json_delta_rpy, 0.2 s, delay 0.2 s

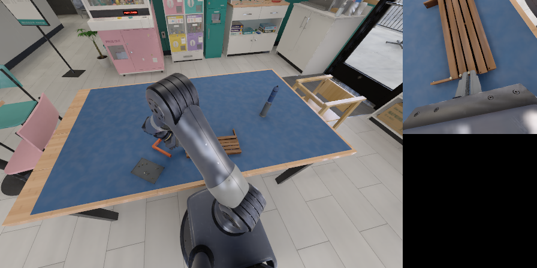R 429 150 42, -6 -57 -82, -100 10 1, 6. Base. Camera 13 139 687, 59 -12 -80, -20 -98 0

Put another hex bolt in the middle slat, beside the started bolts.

{"arm": {"position": {"x": -0.6, "y": 1.1, "z": -0.6}, "rotation": {"roll": -2.2, "pitch": -0.1, "yaw": 0.1}, "grip": 0.05}}
